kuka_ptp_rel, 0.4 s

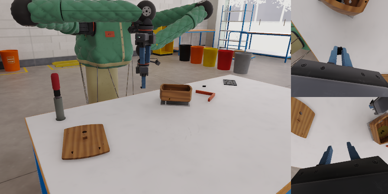R joints 99 42 -94 104 -84 91 31, 775 -162 302, 0 -1 -100, -51 86 0, 46. L joints 103 22 -118 120 89 -64 -25, 584 -42 111, 1 0 -100, 86 -51 1, 15. Torso joints 653. Camera 1578 -705 477, -78 53 -34, 56 83 1

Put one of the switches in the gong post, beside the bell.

R: PTP_REL {A1 0.09, A2 0.06, A3 0.07, A4 -0.03, A5 0.12, A6 0.09, A7 -0.08}
L: PTP_REL {A1 3.07, A2 6.43, A3 0.14, A4 -0.12, A5 3.39, A6 -1.99, A7 20.04}
L: GRIP(8.3)
SET_torso({t1 -2.0})
